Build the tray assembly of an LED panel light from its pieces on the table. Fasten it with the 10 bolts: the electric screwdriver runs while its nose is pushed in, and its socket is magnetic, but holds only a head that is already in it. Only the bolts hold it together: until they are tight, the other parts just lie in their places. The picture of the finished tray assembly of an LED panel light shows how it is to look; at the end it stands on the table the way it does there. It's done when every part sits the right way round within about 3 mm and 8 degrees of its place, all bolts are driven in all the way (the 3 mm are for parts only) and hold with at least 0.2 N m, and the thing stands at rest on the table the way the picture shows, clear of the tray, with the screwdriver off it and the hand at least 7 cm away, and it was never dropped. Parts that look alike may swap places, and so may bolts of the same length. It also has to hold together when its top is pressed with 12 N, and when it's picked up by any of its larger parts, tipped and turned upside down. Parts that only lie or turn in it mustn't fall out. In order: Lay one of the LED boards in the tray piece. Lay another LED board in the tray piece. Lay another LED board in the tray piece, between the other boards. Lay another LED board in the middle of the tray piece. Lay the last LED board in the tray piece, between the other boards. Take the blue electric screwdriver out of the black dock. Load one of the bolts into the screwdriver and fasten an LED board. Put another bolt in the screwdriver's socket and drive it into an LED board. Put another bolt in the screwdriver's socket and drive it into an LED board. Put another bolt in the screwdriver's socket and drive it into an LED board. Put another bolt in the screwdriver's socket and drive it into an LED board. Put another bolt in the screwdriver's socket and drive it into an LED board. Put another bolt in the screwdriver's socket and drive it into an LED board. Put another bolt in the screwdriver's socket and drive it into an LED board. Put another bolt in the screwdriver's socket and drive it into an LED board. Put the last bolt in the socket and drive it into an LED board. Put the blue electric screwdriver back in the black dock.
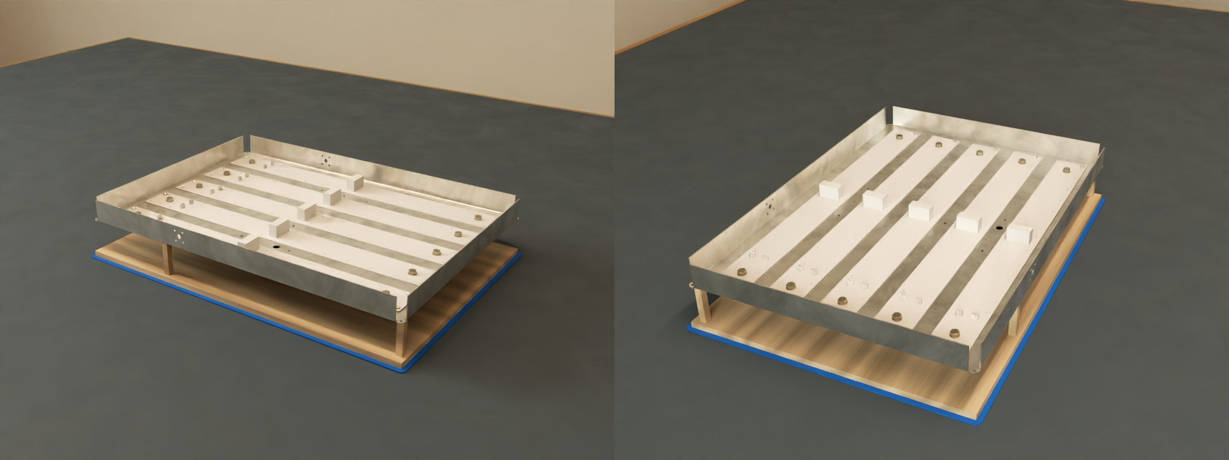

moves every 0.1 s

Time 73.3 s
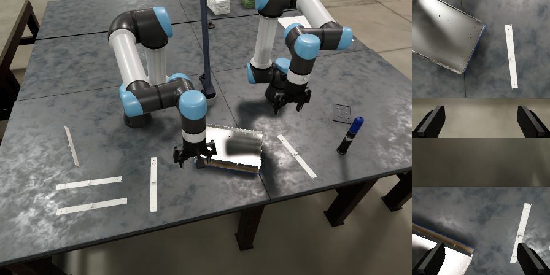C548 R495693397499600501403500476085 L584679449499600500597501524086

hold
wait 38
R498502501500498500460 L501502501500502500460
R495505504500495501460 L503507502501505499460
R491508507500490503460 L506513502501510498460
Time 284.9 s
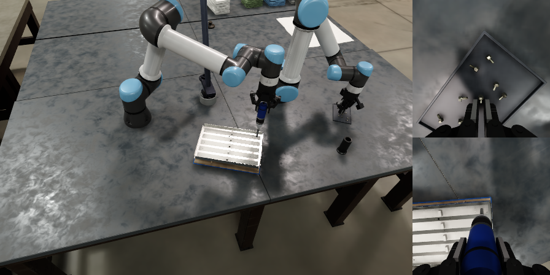C548 R569707484499600499596501472038 L696759537499600502406500465007

hold
R501501501
hold
R500501502
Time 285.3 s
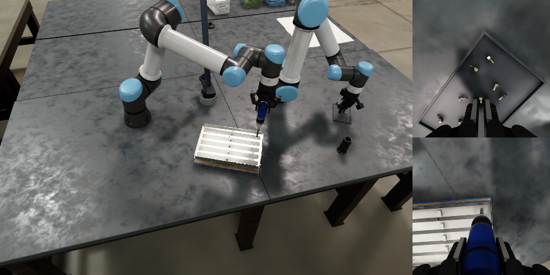C548 R569708484499600499596501472038 L696759537499600502406500465007

R498501501
R498501500
R499502498
hold
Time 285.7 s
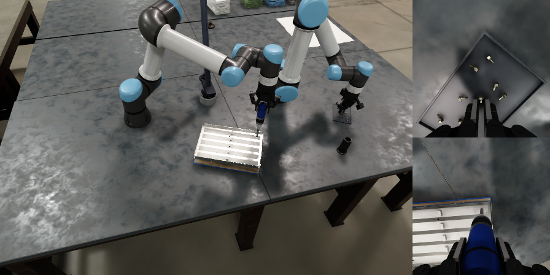C548 R569708484500600499596500472038 L696759537499600502406500465007

R500501499
R501501500
hold
hold
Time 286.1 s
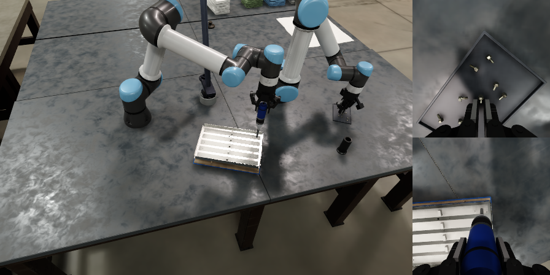C548 R569708484499600499596501472038 L696759537499600502406500465007

hold
hold
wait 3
R500503500
R500504500
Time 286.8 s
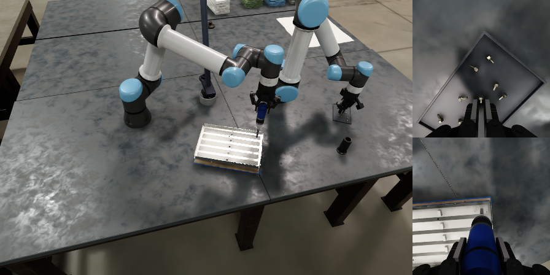C548 R569708484499600499596500472038 L696759537499600502406500465007

R500504500
hold
hold
hold
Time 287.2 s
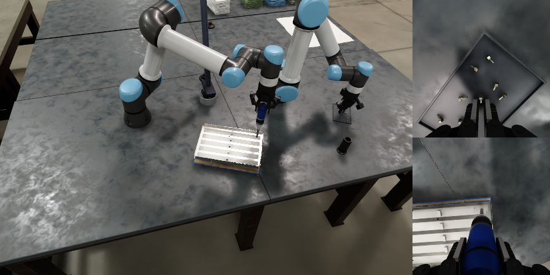C548 R569708484499600499596500472038 L696759537499600502406500465007

hold
hold
R500503500
R500504500
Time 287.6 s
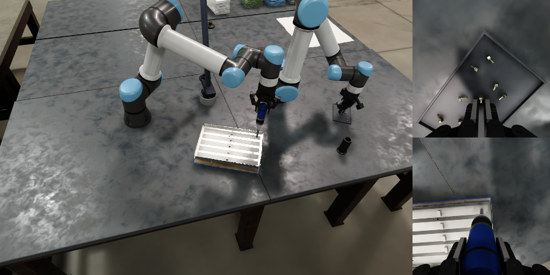C548 R569708484499600499596500472038 L696759537499600502406500465007

L500501500500500500493
R500504500
R500505500
hold
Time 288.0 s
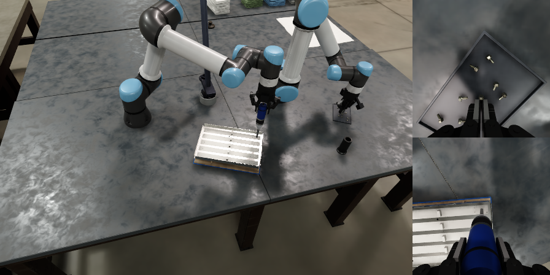C548 R569709484499600499596500472038 L696759537499600502406500465002

hold
L500496500
L500488500
L501483500
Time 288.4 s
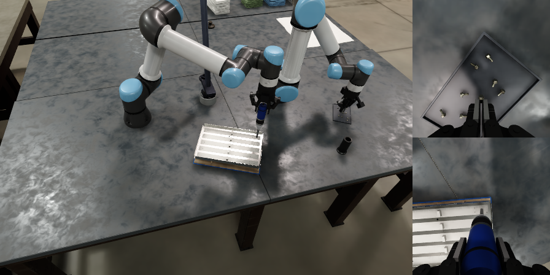C548 R569709484499600499596500472038 L696755537499600502406500465002

R500505500 L500483500
L500489500
hold
hold
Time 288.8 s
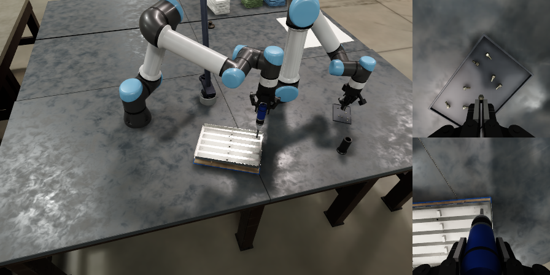C548 R569709484499600499596501472038 L696752537499600502406500465002

L500500500
hold
hold
hold
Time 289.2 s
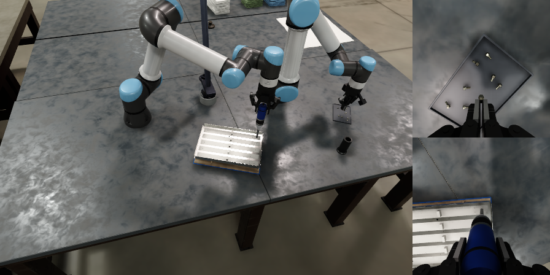C548 R569709484499600499596500472038 L696752537499600502406500465002

R500505500
hold
hold
hold
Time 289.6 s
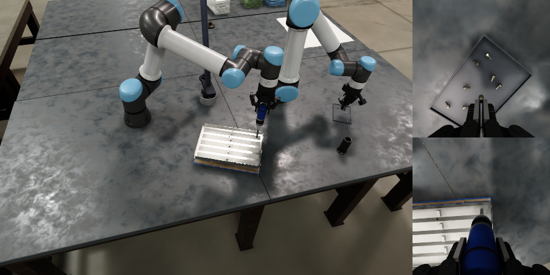C548 R569709484499600499596501472038 L696752537499600502406500465002

hold
hold
hold
hold
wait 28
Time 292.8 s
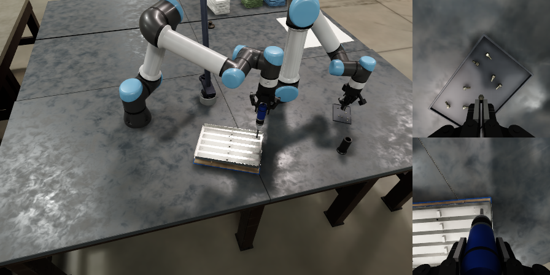C548 R569709484499600499596501472038 L696752537499600502406500465002

hold
hold
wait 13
R500504500
R500502500
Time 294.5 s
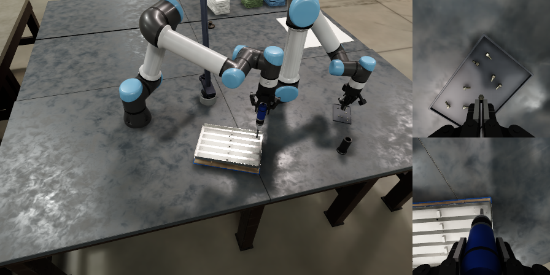C548 R569709484499600499596501472038 L696752537499600502406500465002

R500499500
hold
hold
hold
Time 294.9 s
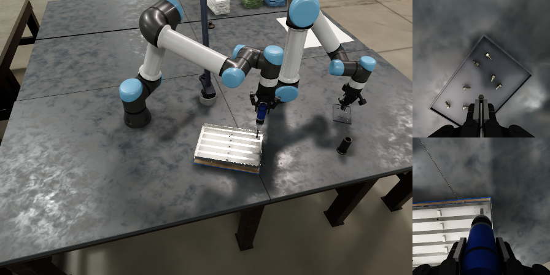C548 R569709484499600499596500473038 L696752537499600502406500465002

hold
hold
R500502500
R500504500
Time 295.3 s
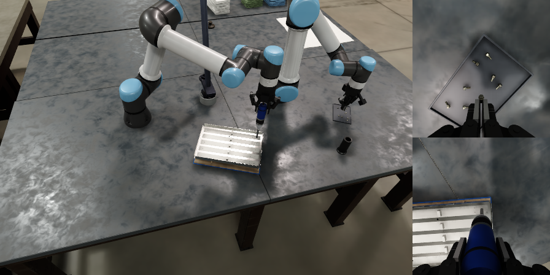C548 R569709484499600499596500472038 L696752537499600502406500465002

hold
R500504500
hold
hold
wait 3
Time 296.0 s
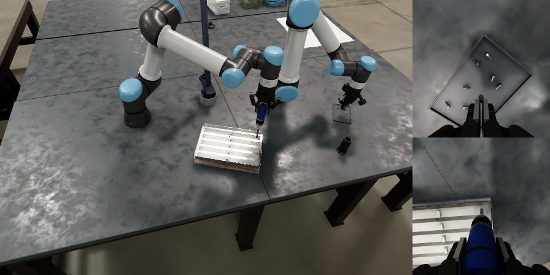C548 R569709484499600499596500472038 L696752537499600502406500465002

R501504500
hold
R500505501
hold
